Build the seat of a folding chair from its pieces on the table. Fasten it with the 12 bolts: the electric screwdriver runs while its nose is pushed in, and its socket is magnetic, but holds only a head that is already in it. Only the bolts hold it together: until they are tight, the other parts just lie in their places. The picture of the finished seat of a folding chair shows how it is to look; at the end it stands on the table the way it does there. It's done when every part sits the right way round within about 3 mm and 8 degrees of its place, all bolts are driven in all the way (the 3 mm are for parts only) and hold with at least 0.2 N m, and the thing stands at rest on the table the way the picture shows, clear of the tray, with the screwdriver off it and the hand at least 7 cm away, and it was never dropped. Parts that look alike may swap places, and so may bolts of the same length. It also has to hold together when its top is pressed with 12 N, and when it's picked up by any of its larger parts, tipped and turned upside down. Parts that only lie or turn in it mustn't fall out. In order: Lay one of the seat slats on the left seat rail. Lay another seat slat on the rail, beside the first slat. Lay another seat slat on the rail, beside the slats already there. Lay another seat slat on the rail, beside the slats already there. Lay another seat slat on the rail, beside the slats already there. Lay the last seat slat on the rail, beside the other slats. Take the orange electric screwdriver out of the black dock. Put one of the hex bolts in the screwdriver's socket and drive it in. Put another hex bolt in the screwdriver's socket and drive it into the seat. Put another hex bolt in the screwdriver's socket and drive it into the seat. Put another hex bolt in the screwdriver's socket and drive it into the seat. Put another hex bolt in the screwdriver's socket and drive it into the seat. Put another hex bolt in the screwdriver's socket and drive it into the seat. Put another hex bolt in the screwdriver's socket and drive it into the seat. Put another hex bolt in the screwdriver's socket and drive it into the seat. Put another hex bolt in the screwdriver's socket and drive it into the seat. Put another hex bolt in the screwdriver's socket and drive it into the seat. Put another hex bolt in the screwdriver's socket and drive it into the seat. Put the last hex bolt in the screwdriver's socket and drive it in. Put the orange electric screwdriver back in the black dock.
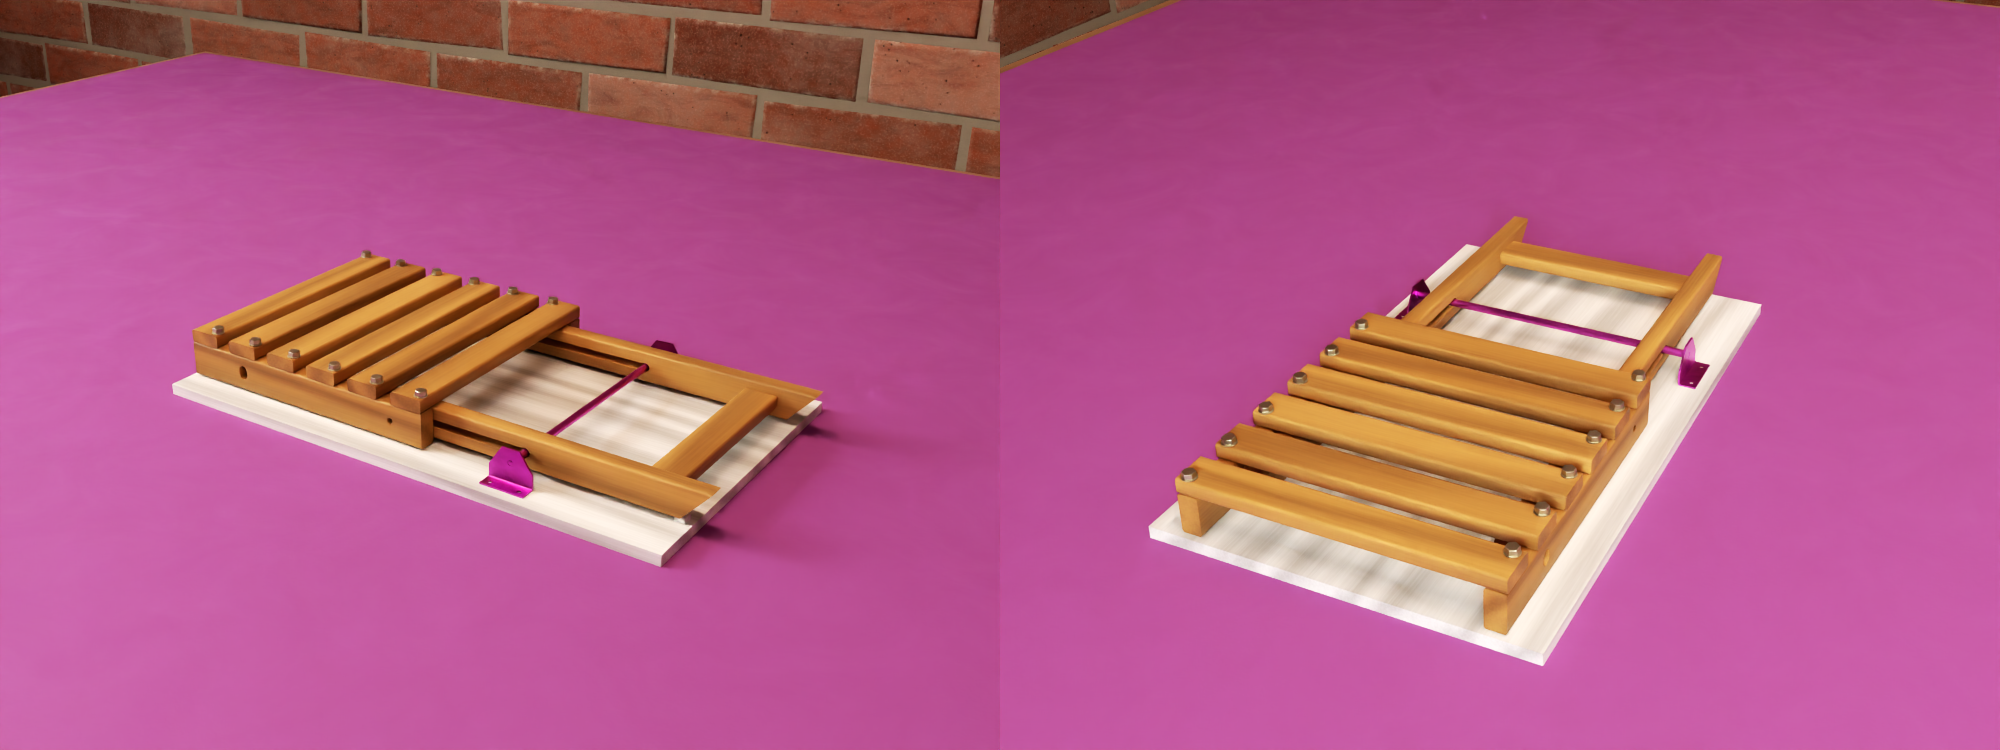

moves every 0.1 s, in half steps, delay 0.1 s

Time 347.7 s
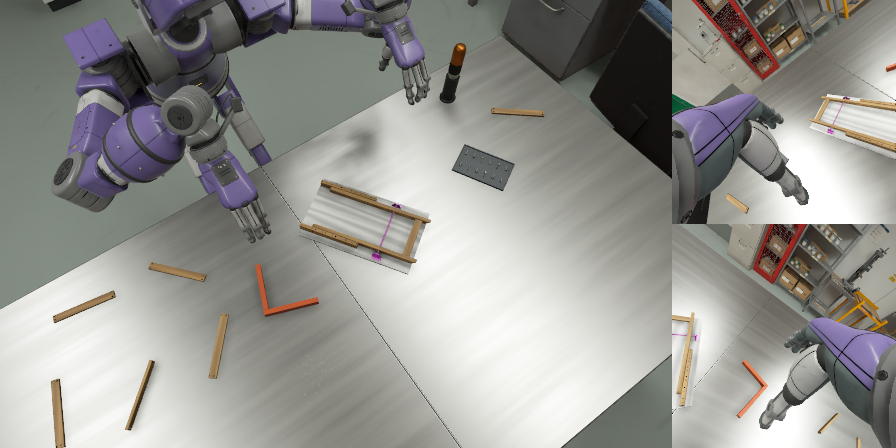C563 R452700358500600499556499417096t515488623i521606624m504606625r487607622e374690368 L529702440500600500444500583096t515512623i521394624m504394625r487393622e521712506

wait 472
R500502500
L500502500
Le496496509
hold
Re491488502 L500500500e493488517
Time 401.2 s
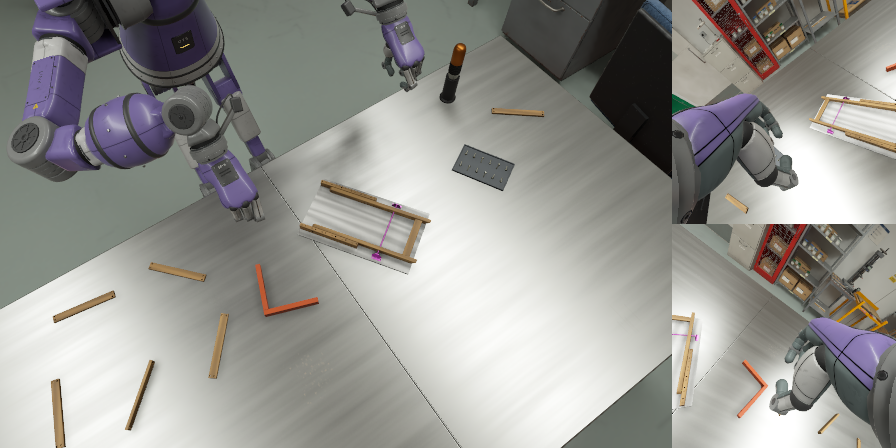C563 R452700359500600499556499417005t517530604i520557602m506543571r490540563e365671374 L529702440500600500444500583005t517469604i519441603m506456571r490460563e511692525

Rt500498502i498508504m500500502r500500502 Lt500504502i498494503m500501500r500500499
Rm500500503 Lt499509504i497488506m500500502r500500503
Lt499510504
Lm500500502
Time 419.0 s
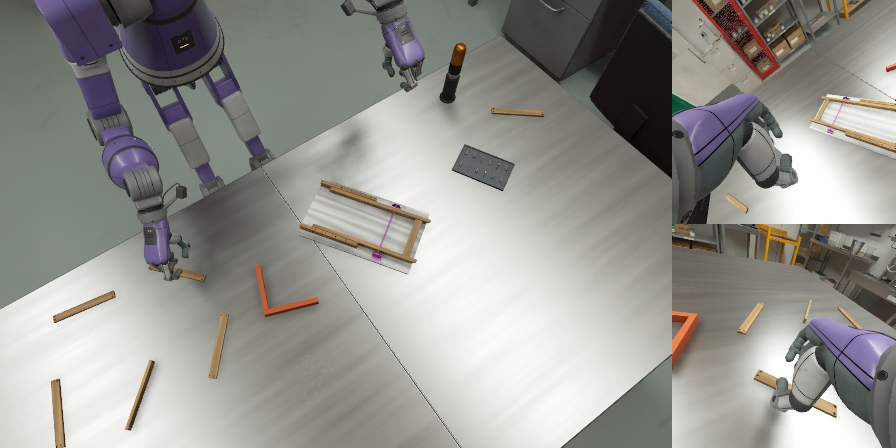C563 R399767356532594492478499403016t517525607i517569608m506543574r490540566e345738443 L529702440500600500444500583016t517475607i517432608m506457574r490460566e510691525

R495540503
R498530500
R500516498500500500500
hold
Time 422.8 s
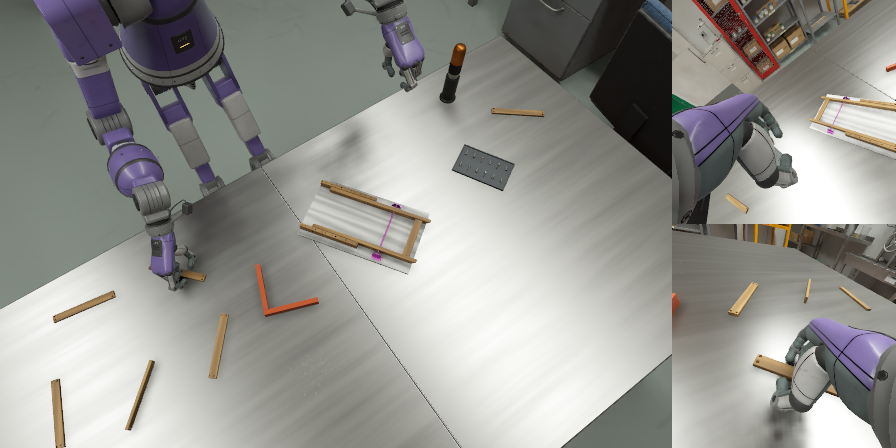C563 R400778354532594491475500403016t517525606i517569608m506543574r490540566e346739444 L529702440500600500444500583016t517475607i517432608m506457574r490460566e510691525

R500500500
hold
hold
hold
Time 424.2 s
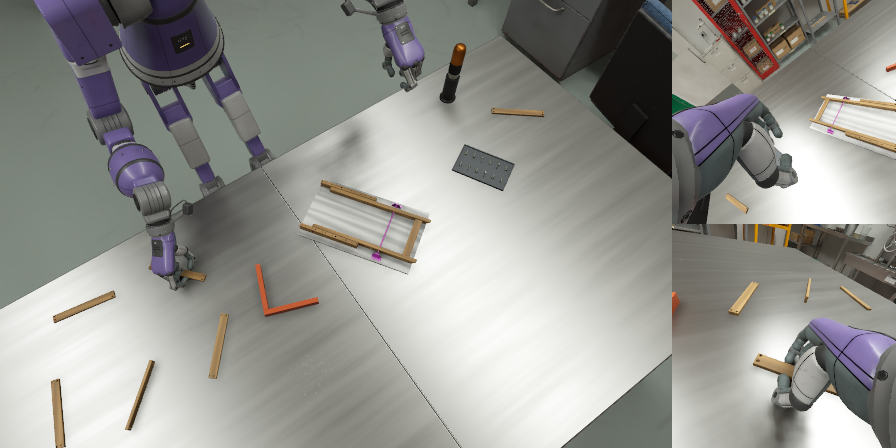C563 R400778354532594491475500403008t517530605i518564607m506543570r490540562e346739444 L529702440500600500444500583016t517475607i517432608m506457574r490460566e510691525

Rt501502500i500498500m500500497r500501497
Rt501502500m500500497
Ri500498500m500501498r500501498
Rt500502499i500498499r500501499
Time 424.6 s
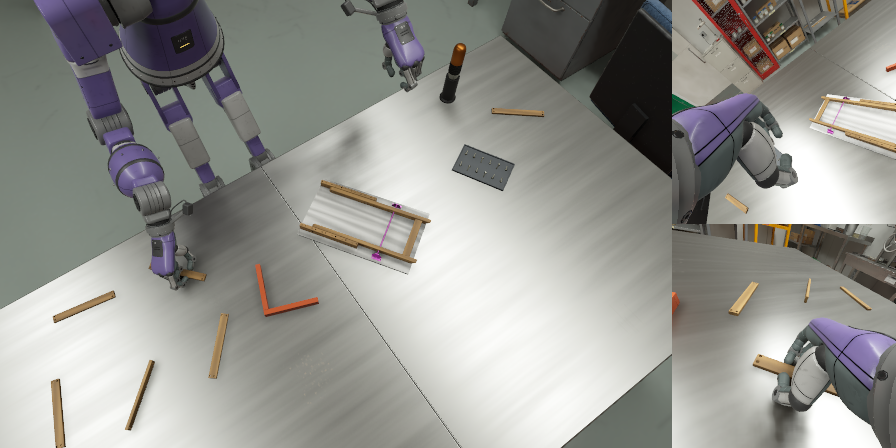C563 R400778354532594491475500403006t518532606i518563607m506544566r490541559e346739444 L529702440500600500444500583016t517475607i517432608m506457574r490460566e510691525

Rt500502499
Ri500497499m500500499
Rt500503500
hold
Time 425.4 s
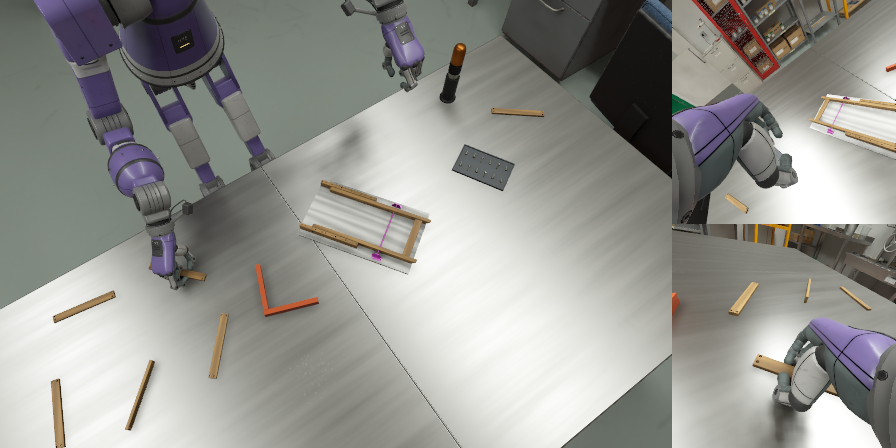C563 R400777354532594491475500403006t518533606i518562607m506544565r490542558e346739444 L529702440500600500444500583016t517475607i517432608m506457574r490460566e510691525

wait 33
R500496500t501505498i501495498 L498500498500500502500
R500486502t501508497i502492497r500500499 L495502495499496506500
R500470500t501508496m500500499 L488506490498492512500i500499500
R500452498m500501498r500501498 L479510484496488522500
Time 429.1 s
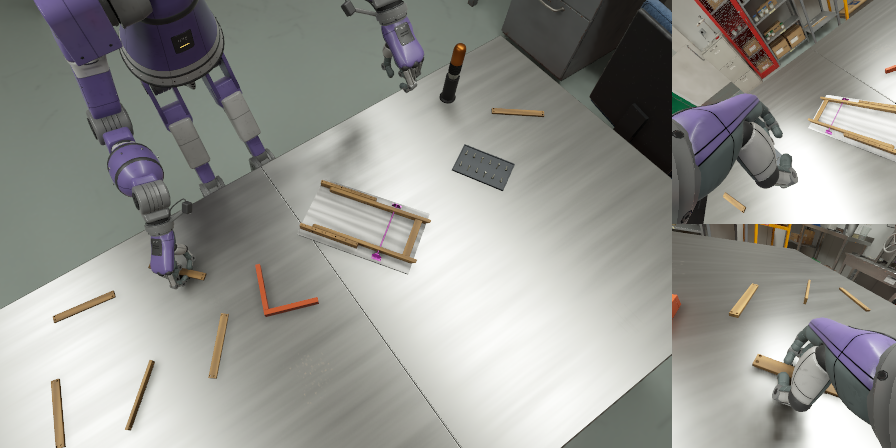C563 R400773354532594491475500403005t518533606i519562608m506544565r490542557e346739443 L527703438494600499441497581016t517475607i517431608m506457574r490460566e510692523

R502436498499498496500t501509496i501492496 L472516478492484531500
R507426505496494489500 L466520473491478539500
R512424514492488480500 L461524470489476545500t500501500
R516428525488482467500 L457526467489474547500
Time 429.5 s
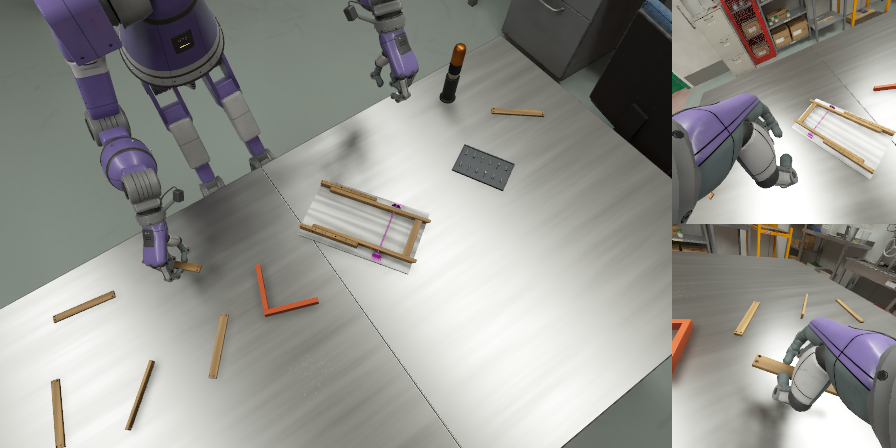C563 R401760355540591490479498402006t518533606i519562608m506545563r490543556e344738443 L520706433470595491433486573016t517475607i517431608m506456574r490460566e509698518

R521434530487476459500 L457526469491474547500i500499500
R528436534489468451500e433482520 L455526471491474547500
R536438533494464446500 L453526471489474547500t500501500
R545440533504462446500 L455528471489474547500
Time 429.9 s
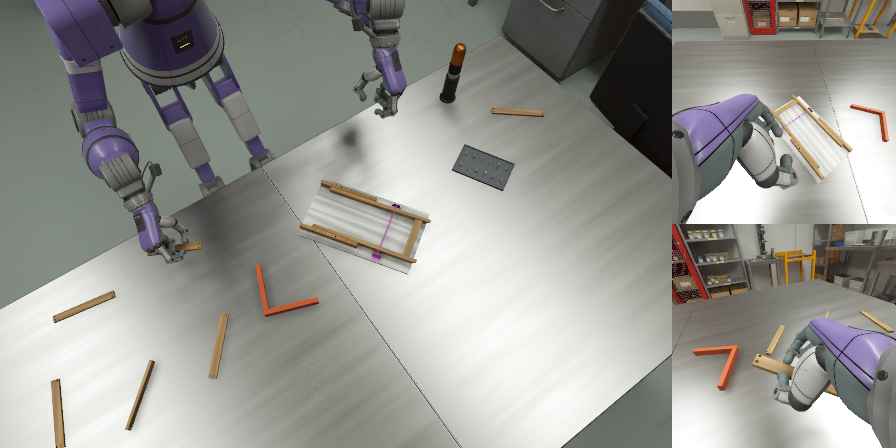C563 R408746362568573495498494400006t518533606i519562608m506545563r490543556e332735447 L509711427444579477429467562018t517476607i517430608m506456574r490460566e504707514

R553442530516462450500 L455528469489474549500
R556448525528464459500 L454530465489474547500
R561454520541468467500 L452536462489476547500
R566462515552472475500e522488419 L452540464489476547500
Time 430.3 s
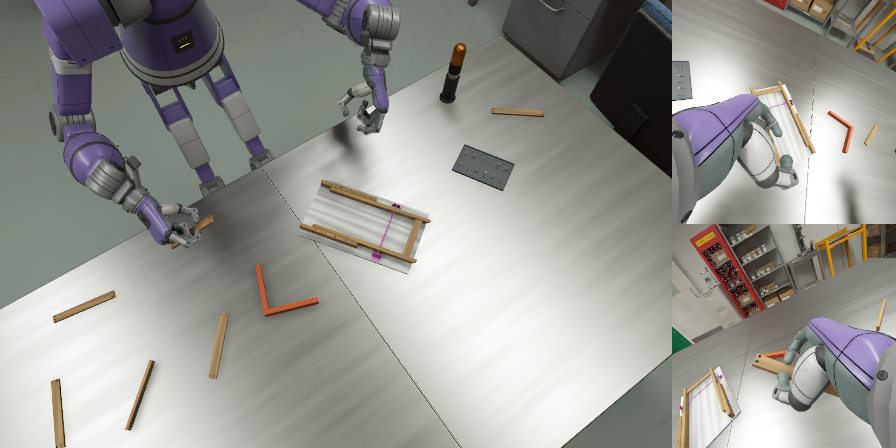C563 R420735368584548524523509403005t518533606i519562608m506545563r490543556e327731436 L499716419426555460433448552018t517476607i517430608m506456574r490460566e496717512

R572470516561478481500 L453544469491474547500
R574480520565486488500 L452544473491474545500
R580486527569492493500 L448544474489474547500
R582490530568500497500 L449544470489474547500
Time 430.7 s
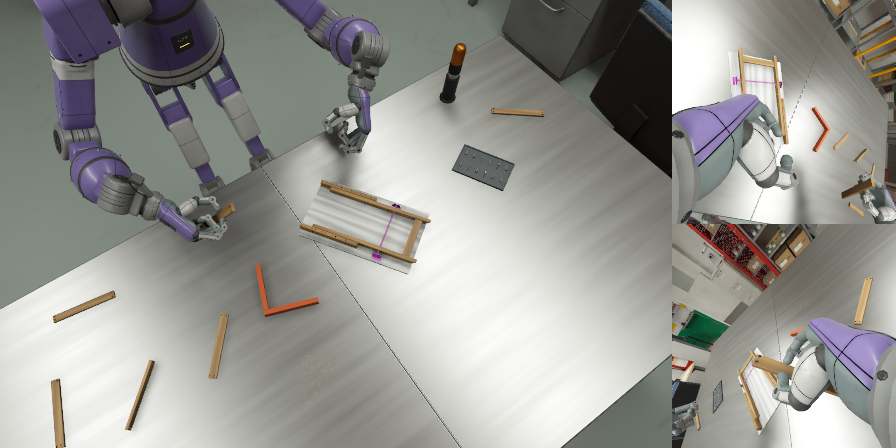C563 R436729373584521549536546419005t518533606i519562608m506545563r490543556e338731423 L489724412422525443445430545018t517476607i517430608m506456574r490460566e482728512

R583494534565506498500 L449548468489474547500
R582498538561512499500 L449548468489474545500
R582498542557516501500 L447542468490476543500
R573500542549518501500 L449532466493480537500
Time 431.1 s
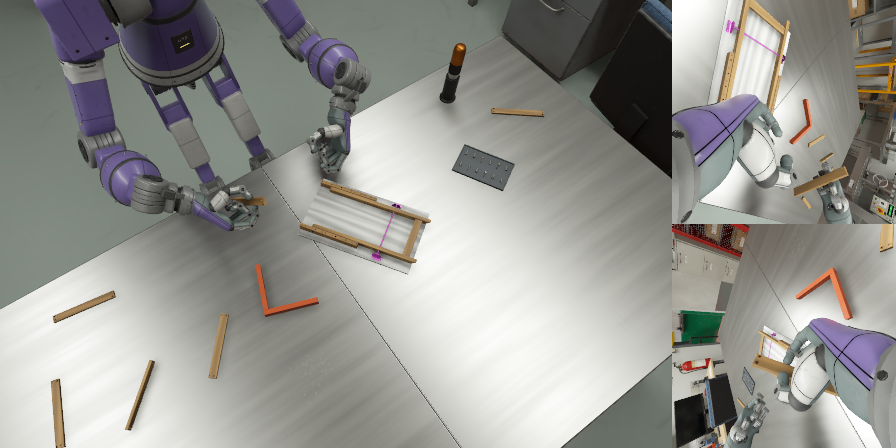C563 R455727382589496546531579448005t518533606i519562608m506545563r490543556e352734423 L477733404431492428465416542018t517476607i517430608m506456574r490460566e464736511

R562500536537518499500 L452524462494484529500e447516490
R546498527523514498500 L457512457496488520500e482506497
R531498520514508501500e517504509 L459508458498492512500e503500494
R515498509 L470498464
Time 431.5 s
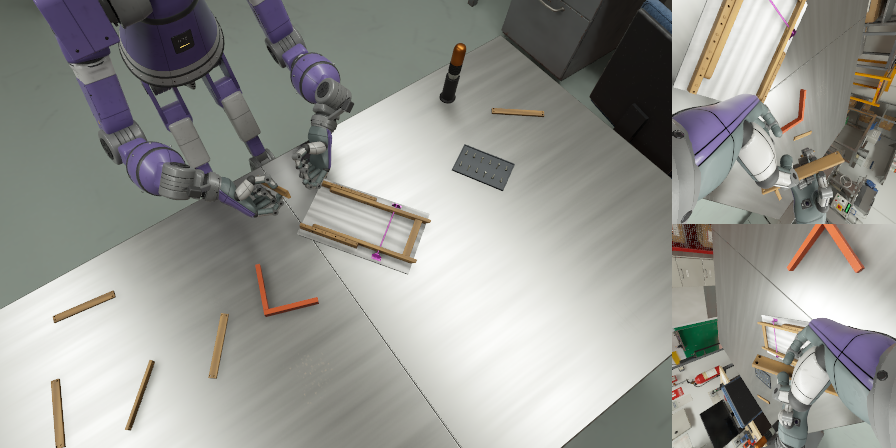C563 R464726387592489537528586458005t518533606i519562608m506545563r490543556e360737428 L469735397438483423473413542018t517476607i517430608m506456575r490460566e458738510

L479496474
L487496483
L495498493
hold
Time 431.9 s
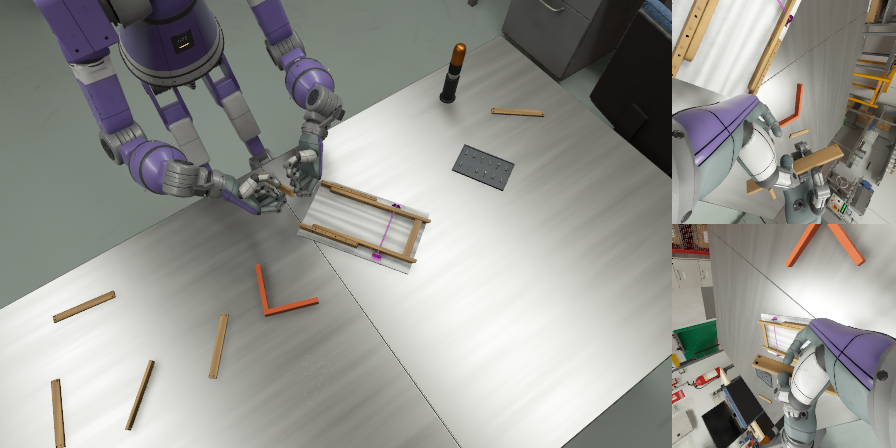C563 R464726387592489537527587458005t518533606i519562608m506545563r490543556e360736427 L466735393439482423473413542018t517476607i517430608m506456575r490460566e457739507

hold
hold
hold
L500500500
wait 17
L496498499
L488494500e503500507
L478488498498498500500e504498511
L470482496496496497500e502500513
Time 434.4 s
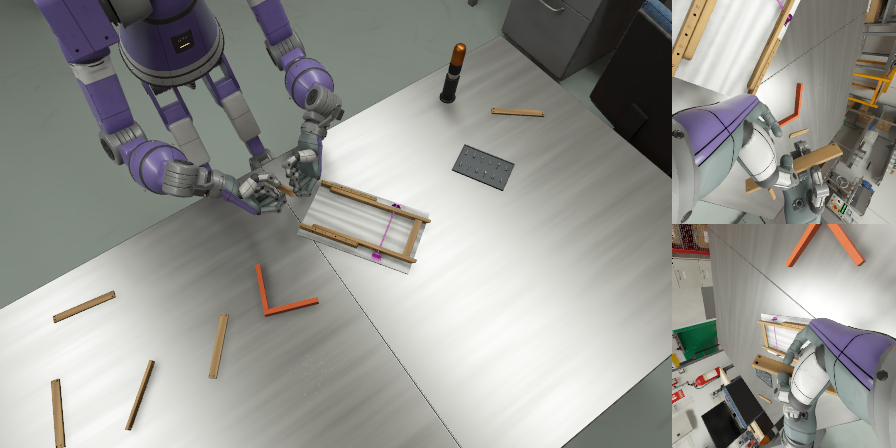C563 R464726387592489537527587458005t518533606i519562608m506545563r490543556e360736427 L465734393439482423472413542018t517476607i517430608m506456575r490460566e457738508

L469480494
L474488489498498500500e496502497
R500500500 L481492484
L488496486e511496494
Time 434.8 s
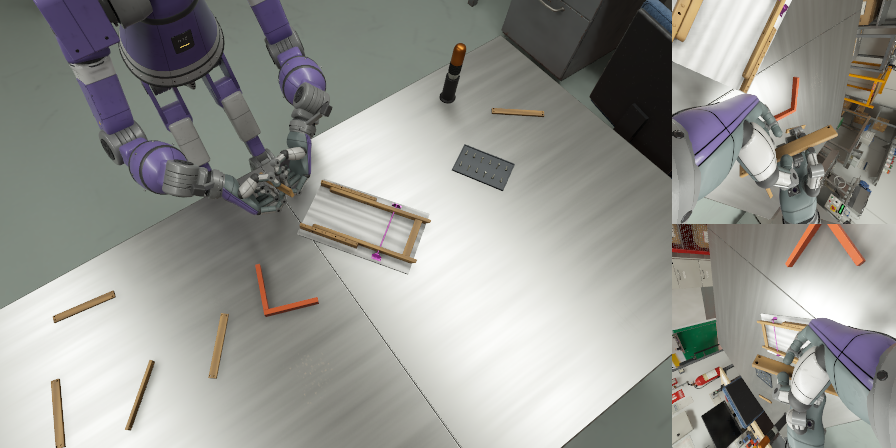C563 R464726387592489537527587458005t518533606i519562608m506545563r490543556e360736427 L459730391440481422471415543018t517476607i517430608m506456575r490460566e457739508

L494498491
hold
hold
L498500500t500499500i500501500
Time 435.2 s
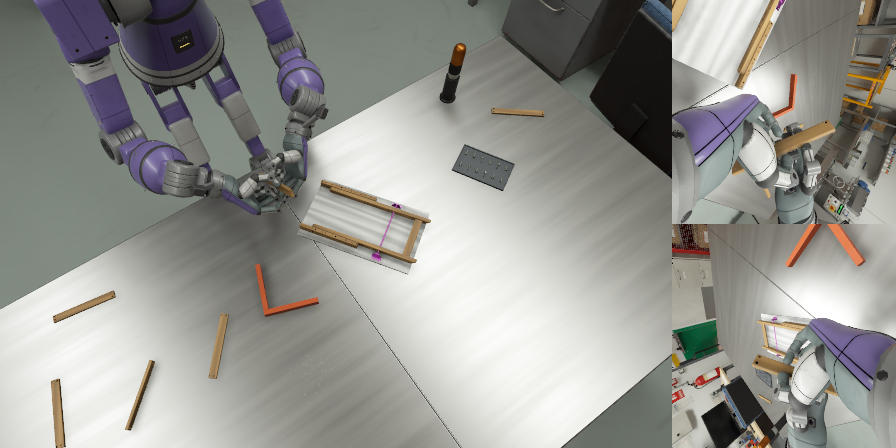C563 R464726387592489537527587458005t518533606i519562608m506545563r490543556e360736427 L458730389440481422471415543018t517476607i517430608m506456575r490460566e458738507

hold
Lt500497499i500503499m500500498r500500499
Lt500496499i500503499m500500497r500500497
Li500503499m500500497
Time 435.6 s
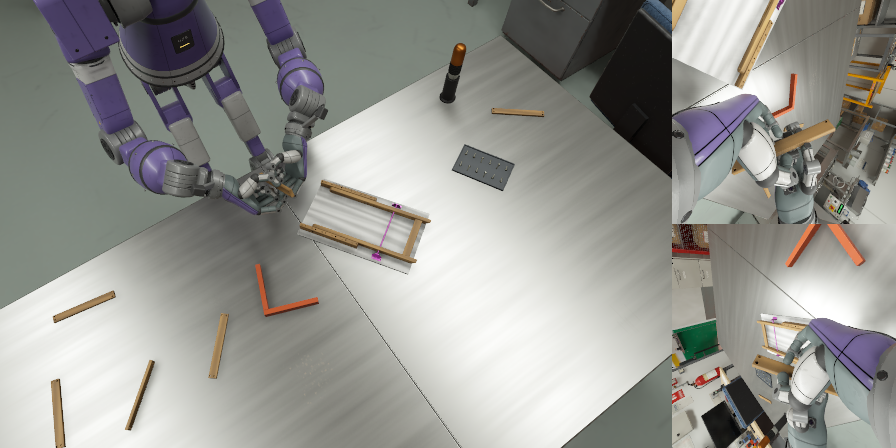C563 R464726387592489537527587458005t518533606i519562608m506545563r490543556e360736427 L457730389440481422471415543013t517473606i517433607m506456572r490460564e458738507

Lm500500497r500500497
Lt500498500i500502500m500500497r500500497
Lm500500497r500500497
Lm500500497r500500497
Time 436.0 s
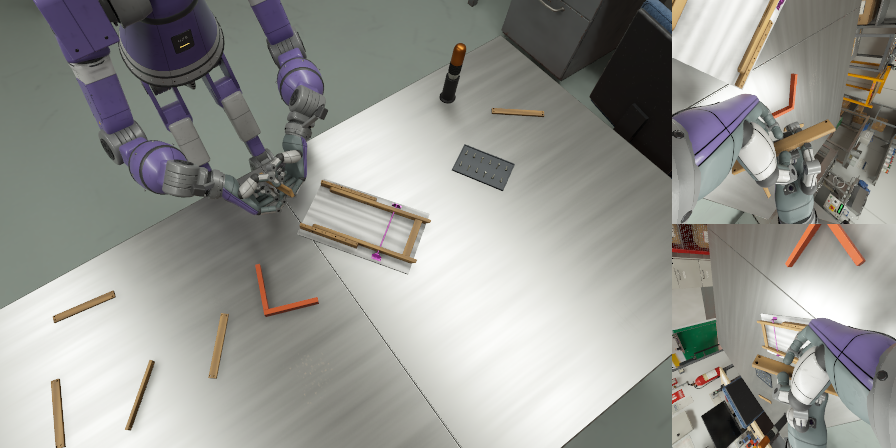C563 R464726387592489537527587458005t518533606i519562608m506545563r490543556e360736427 L457730389440481422471415543010t517471606i518435607m506456569r490460561e458738507

Lt500498500i500502500m500500497r500499498
Li500502500m500499498
Lt500498500i500502500r500499499
Lt500497499i500502499m500500499
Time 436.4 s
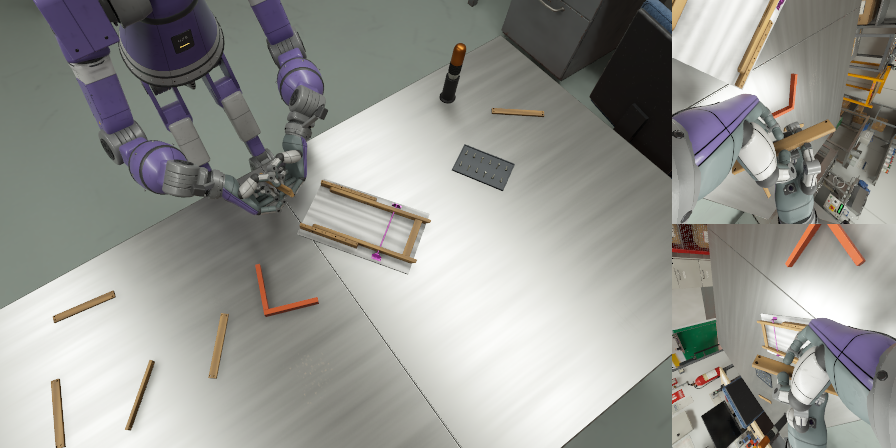C563 R464726387592489537527587458005t518533606i519562608m506545563r490543556e360736427 L457730389440481422471415543008t517469606i518437607m506456566r490458559e458738507

Lt501497499
Li500502500
hold
Li500502500
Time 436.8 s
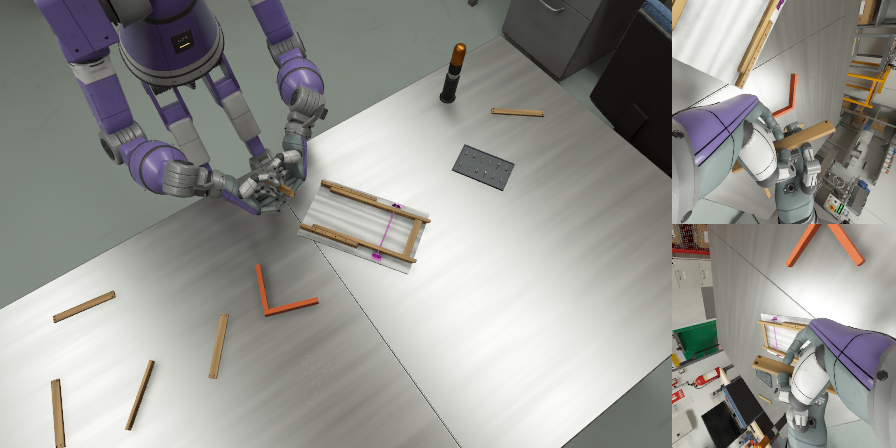C563 R464726387592489537527587458005t518533606i519562608m506545563r490543556e360736427 L457730389440481422471415543006t518468605i518438607m506456565r490458558e458738507

Lt500498499i500503499
Rt502509495
Lt500497499
hold
hold
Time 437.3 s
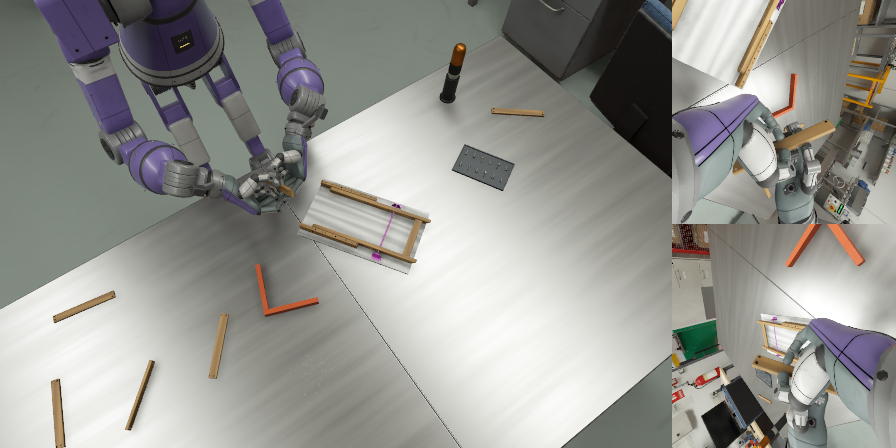C563 R464726387592489537527587458005t518533606i519562608m506545563r490543556e360736427 L457730389440481422471415543006t518468606i518438607m506456565r490458558e458738507

Lt500497499
hold
hold
hold
hold
hold
Rt501508496
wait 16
Lt499497499
hold
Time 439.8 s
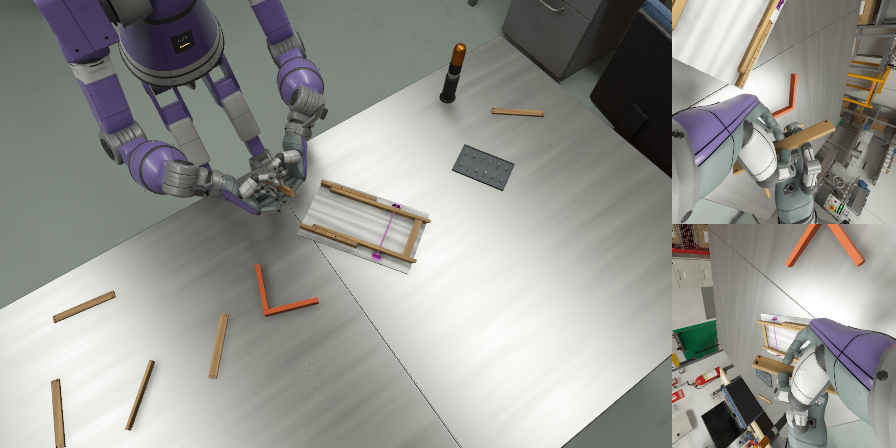C563 R464726387592489537527587458005t518533606i519562608m506545563r490543556e360736427 L457730389440481422471415543006t517468606i518438607m506456565r490458558e458738507

Li501503499
hold
hold
Lt500497499i500503499
hold
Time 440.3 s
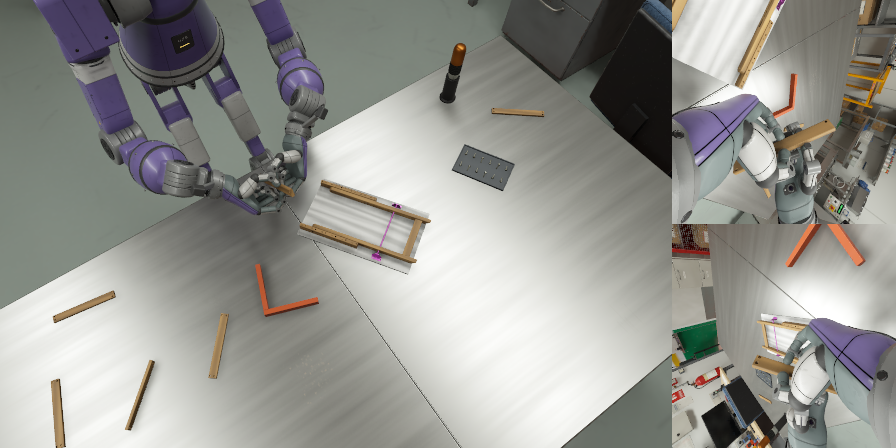C563 R464726387592489537527587458005t518533606i519562608m506545563r490543556e360736427 L457730389440481422471414543006t517468606i518438607m506456565r490458558e458738507

hold
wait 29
Rt502508496
Lt501495498i501505497
Lt501492497i501508496m500499499r500499499
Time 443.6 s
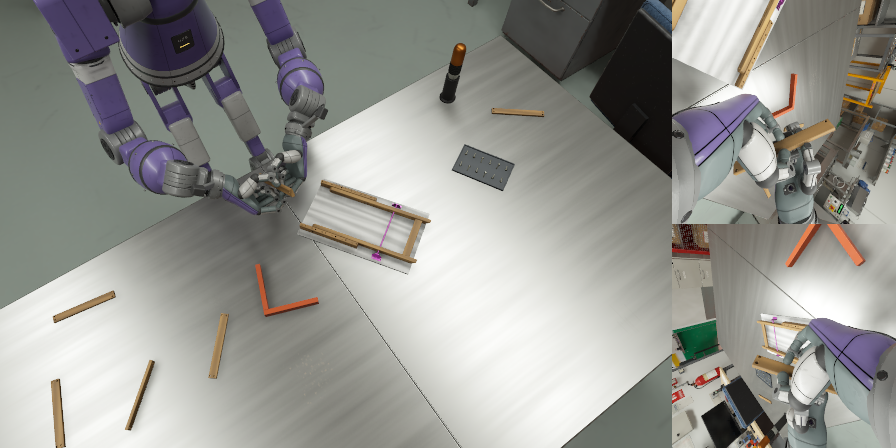C563 R464726387592489537527587458005t518533606i519562608m506545563r490543556e360736427 L457730389440481422471415543006t517468606i518438607m506456565r490458558e458738507

Rt501504498i500496498
Rt499500500i500500501 Lt501491496m500499498r500499498
R496500499t500499500i500501500
R490500498i501500500
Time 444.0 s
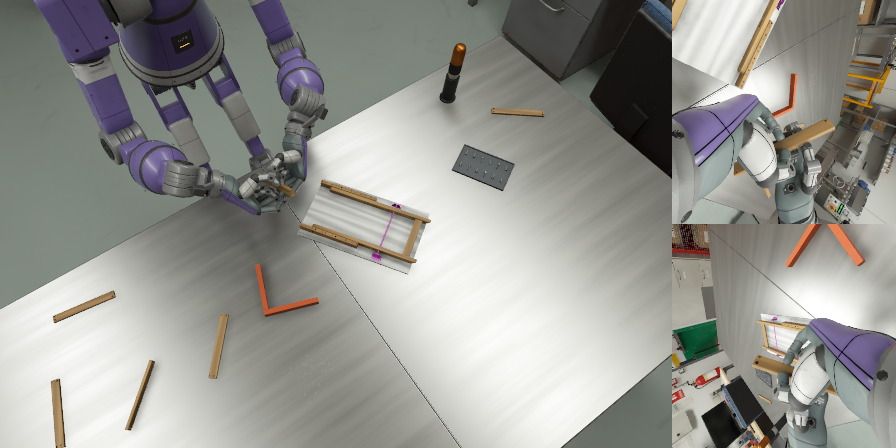C563 R464726387592489537527587458006t518533606i519563608m506545563r490543556e360736427 L457730389440481422471415543006t517468606i518439607m506455563r490457556e458738507

R475502491t500499500i500500499
R460504486t500498500i500502499
R441508477t499493502i499506500m500499503r500499502 L502500500
R427512466498498502500m500499506r500498506 L504500501500502498500
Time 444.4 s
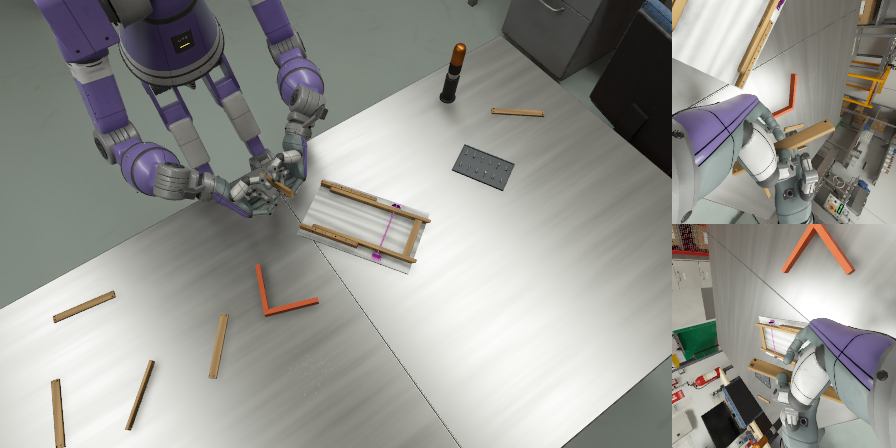C563 R456727384592489537527587458010t518530607i519565608m506545564r490543557e354736427 L458730389440481422471415543006t518468606i518439607m506455563r490457556e458738507

R414512459491496504500t499495500i499503500m500498507r500497507 L510502502503502493500
R407510456482492507500i499501500m500500506r500498506 L518504501507504485500
R403510455473488511500m500500505r500499504 L530506502511506476500
R403512455466484516500 L543510500515510466500
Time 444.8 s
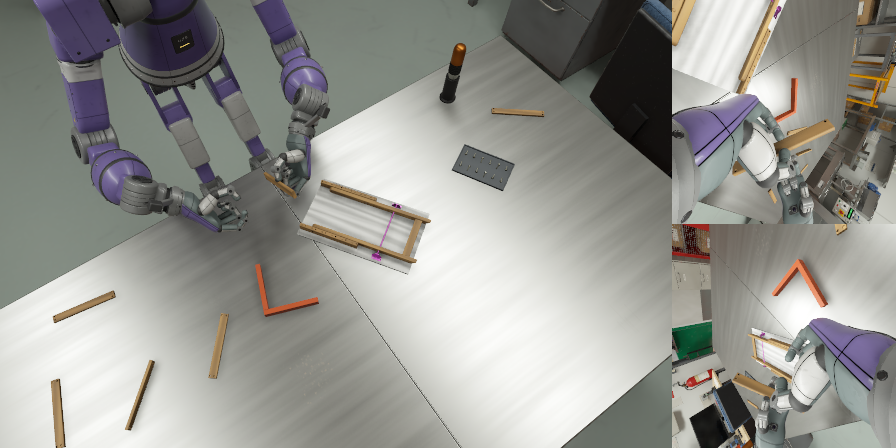C563 R438730376591498542525583450016t517525607i517569608m506544572r490540564e340732423 L461731390437491423464416540006t518468606i518439607m506455563r490457556e463737506

R399512452461482521500m500500502 L553512498518512459500
R397514452461480523500 L555514498521512455500
R393512451459480523500 L559516499523512453500
R394512457459480521500r500500501 L559516499523512453500e568464476
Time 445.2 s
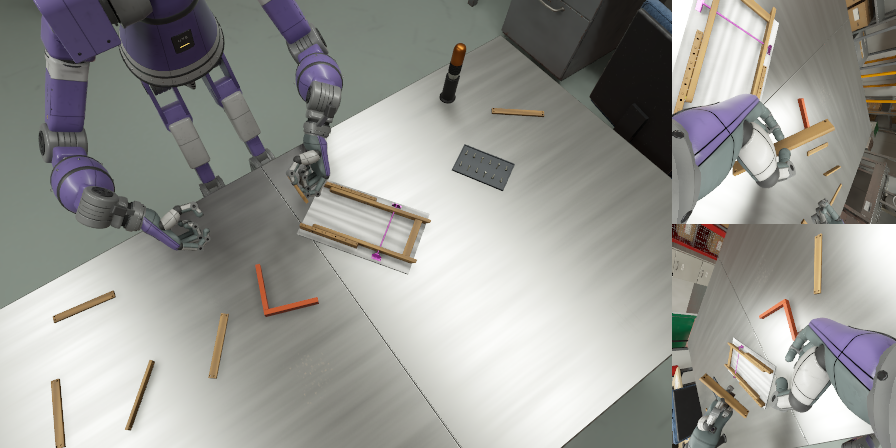C563 R416734366583525551521570432016t517525607i517569608m506544574r490540565e326723418 L472736390432522430442426533006t518468606i518439607m506455563r490457556e476732502

R397514462457480520500 L557516499523514453500i502508496
R397520462457480522500 L556520496521514453500
R400528461459480521500 L554524496521514453500
R402536461461480521500 L554526496523512453500
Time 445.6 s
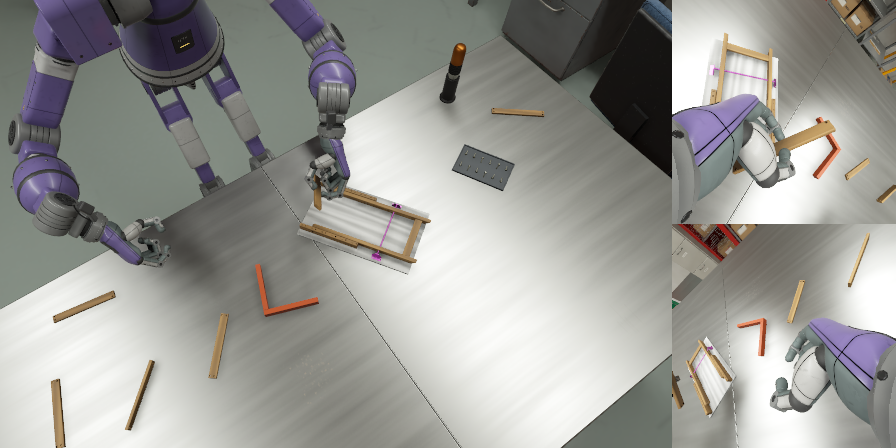C563 R394739359569552550523551417016t517525607i517569608m506544574r490540566e315716418 L484741389438553442423444530006t518467606i519439607m506455563r490457556e487725497

R407542462461482521500 L554528496523512455500
R410544459459482521500e479488512 L554532494521512453500
R410546459462482519500 L552534496521512453500
R408548460462482519500 L549534499521512453500
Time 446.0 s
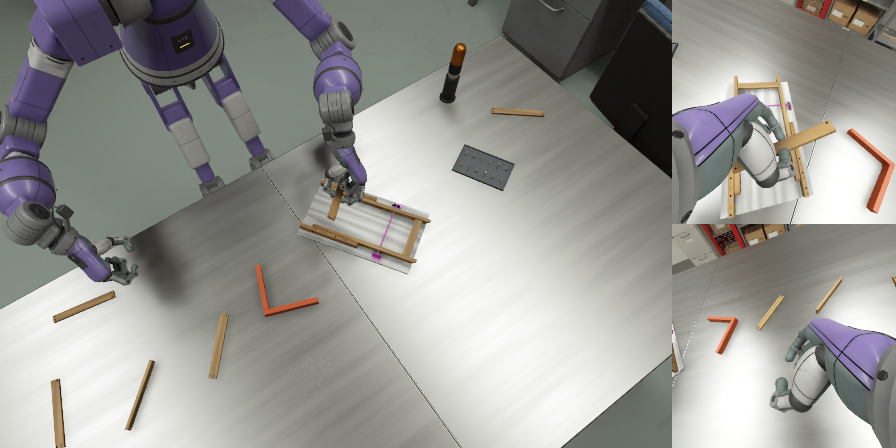C563 R374748350554573541528530409016t517525607i517569608m506544574r490540566e310713420 L496748389456579457411467531006t518467606i519439607m506455563r490457556e491720491

R407550464461482521500 L547536499521512455500
R411548467461482521500 L545538498521512455500
R417548468464484520500 L539540497518512461500
R426548470468486516500 L531544496515510466500
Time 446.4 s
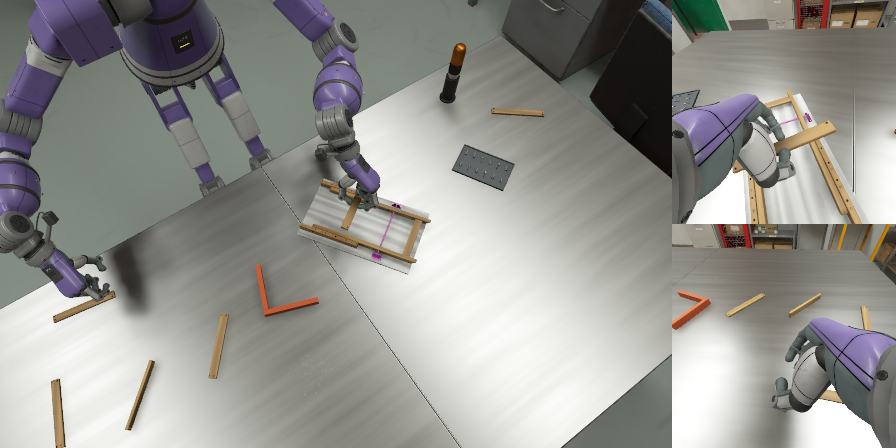C563 R355759342538589526537510408016t517525607i517569608m506544574r490540566e307712423 L506757389480594472407491536006t518467606i519439607m506455563r490457556e493718487

R443550477475488514500 L521544496510506478500
R458550486482492511500 L511544496507502487500e494502491
R475546493491496506500 L506540499503500493500
R488538500 L502534498
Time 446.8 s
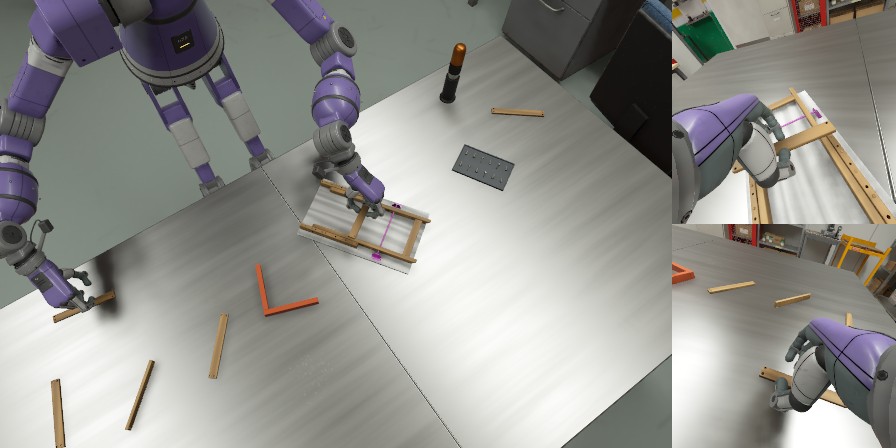C563 R345769339531594516543501410016t517525607i517569608m506544574r490540566e309714424 L510766389491597478408500538006t518467606i519439607m506455563r490457556e491718485

R498524502 L500524500
R502514502 L500514500t500492497
hold
R500502500
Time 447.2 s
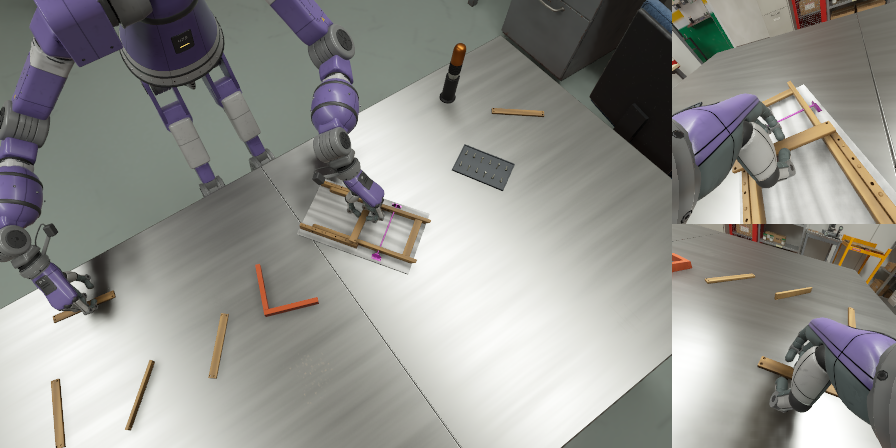C563 R345773339530594516543501410016t517525607i517569608m506544574r490540566e310715424 L510769389491597478408500538006t517467606i519439607m506455563r490457556e490719485

hold
hold
Lt501492496
hold
Lt501493497
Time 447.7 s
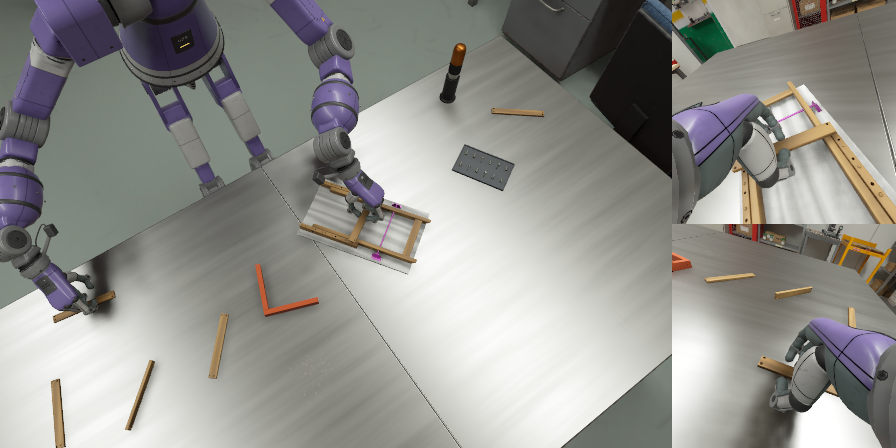C563 R345773339530594516543501410016t517525607i517569608m506544574r490540566e310715424 L510769389491597478408500538006t517467606i519439607m506455563r490457556e490719485

Li500507497
Lt500494497i500506497
hold
Lt500495498
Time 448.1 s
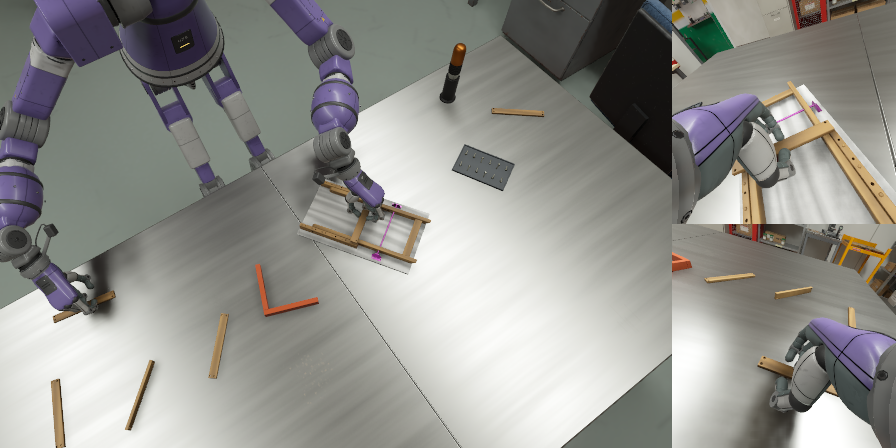C563 R345773339530594516543501410016t517525607i517569608m506544574r490540566e310715424 L510769389491597478408500538006t517467606i518439607m506455563r490457556e490719485

Li501505497
hold
hold
Li501505498
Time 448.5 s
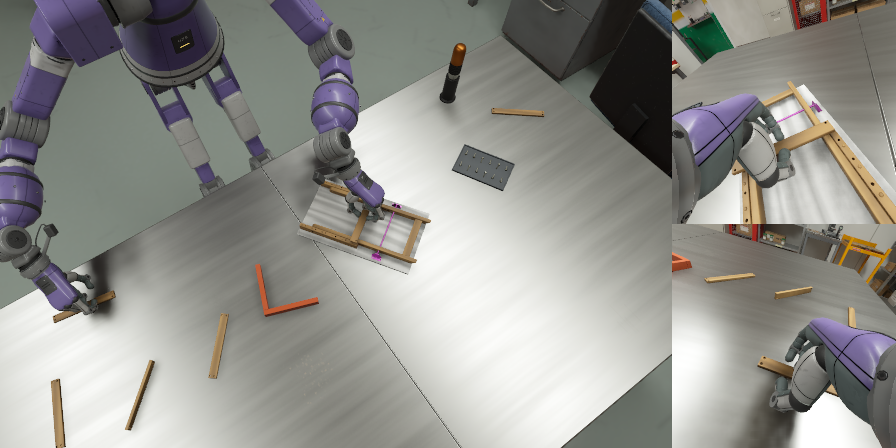C563 R345773339530594516543501410016t517525607i517569608m506544574r490540566e310715424 L510769389491597478408500538006t517468606i518439607m506455563r490457556e490719485

hold
hold
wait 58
Lt501496498
hold
